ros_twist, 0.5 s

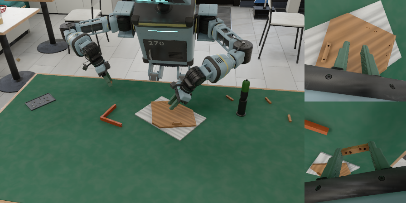R 422 -262 868, 0 39 -92, -95 -30 -13, 51. L 578 102 861, 1 -55 -84, -93 -32 20, 24. Base. Camera 1770 258 1752, -79 -17 -59, -18 98 -4

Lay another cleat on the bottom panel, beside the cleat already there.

right_twist: {linear: {x: 0.047, y: 0.187, z: 0.071}, angular: {x: 0.63, y: -0.19, z: 0.29}}
right_gripper: {position: 0.040}
left_twist: {linear: {x: -0.048, y: -0.035, z: 0.037}, angular: {x: -0.68, y: 0.14, z: 0.14}}
left_gripper: {position: 0.025}
cmd_vel: {linear: {x: 0.000, y: 0.000}, angular: {z: 0.000}}
